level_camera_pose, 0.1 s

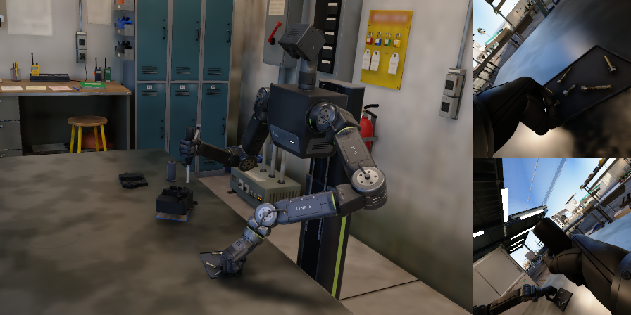R -111 437 1590, 65 -7 -76, -76 -18 -63, 0, tips 31 54 86, 16 29 61, 5 27 61, -7 24 58, -18 23 58. L 31 699 1181, 0 100 0, 90 0 44, 0, tips 15 -33 89, 16 -47 90, 6 -37 60, -8 -34 53, -18 -33 49. Base. Camera 699, 2 28 96, 100 -6 0
R472609648565493424424482437000t500500500i500500500m500500500r500500500l500500500 L508675545500600500590500544000t500500500i500500500m500500500r500500500l500500500 B500500500

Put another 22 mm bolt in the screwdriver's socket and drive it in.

Rt497509494i501509481m499511485r499513484l499511480 L508675546t502487492i503512493m500500497r500500498l501500498
